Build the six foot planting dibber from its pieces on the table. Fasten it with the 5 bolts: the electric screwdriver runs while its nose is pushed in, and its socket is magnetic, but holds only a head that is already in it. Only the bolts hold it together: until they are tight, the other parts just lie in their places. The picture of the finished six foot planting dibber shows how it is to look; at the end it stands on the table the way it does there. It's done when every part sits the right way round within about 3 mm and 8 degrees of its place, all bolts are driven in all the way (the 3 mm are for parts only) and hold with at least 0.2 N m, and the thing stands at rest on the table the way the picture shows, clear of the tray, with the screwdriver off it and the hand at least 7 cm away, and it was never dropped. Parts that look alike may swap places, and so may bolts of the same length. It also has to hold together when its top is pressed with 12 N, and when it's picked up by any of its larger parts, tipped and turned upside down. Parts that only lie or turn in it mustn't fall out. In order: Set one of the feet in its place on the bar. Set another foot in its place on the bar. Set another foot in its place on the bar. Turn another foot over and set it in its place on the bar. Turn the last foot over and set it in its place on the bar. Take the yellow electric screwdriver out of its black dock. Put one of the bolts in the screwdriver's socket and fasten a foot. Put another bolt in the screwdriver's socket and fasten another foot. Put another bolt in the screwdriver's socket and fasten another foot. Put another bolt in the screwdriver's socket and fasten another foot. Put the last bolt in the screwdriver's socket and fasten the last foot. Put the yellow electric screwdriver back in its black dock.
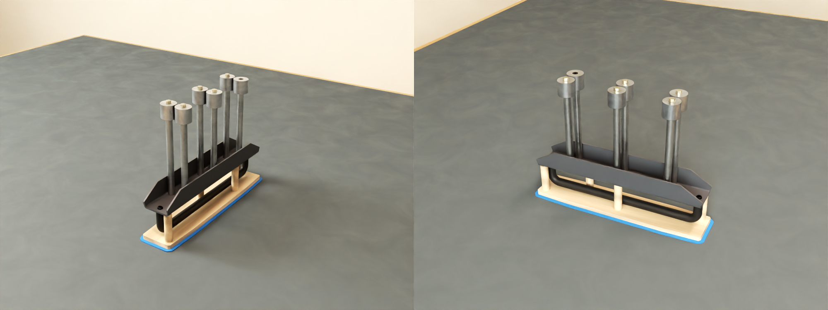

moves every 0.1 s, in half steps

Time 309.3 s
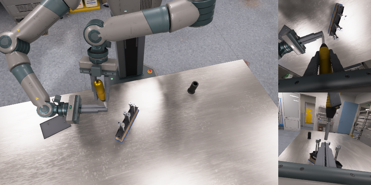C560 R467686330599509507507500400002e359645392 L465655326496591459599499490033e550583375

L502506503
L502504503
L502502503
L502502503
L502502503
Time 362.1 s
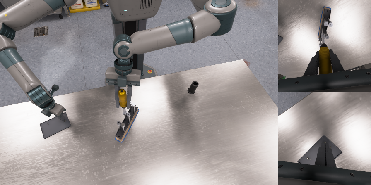C560 R397730334500600500591500459002e351628397 L486668324496591459600500490033e569591374

R507464500500504496500 L501498502
R523438500502510487500 L501490502
R548418499504520472500 L503486501
R572412499510530457500 L503482501
R588414495511538445500 L503478501
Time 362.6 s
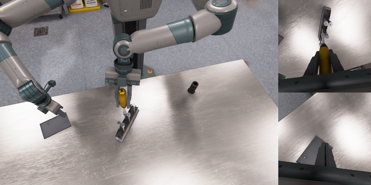C560 R405716333517598502584486447002e348623399 L486666324496591460599500490033e570590374

R592418494517542439500 L498466501
R590420495521544434500 L487456505
R589422496526544434500 L466448506
R588424495530542433500 L442438504
R588428492533540434500 L424440505
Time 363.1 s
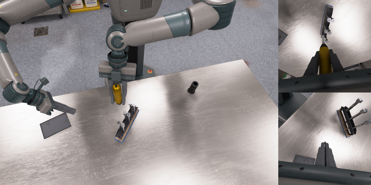C560 R424700332560579505551466421002e346622402 L480657324496591459600500490033e565585375

R589432494537536434500 L419454508
R591434497540534434500 L424470510
R598438500543530435500 L439484511
R609446500546524436500e527554475 L456490508
R622460498547520438500 L476494507
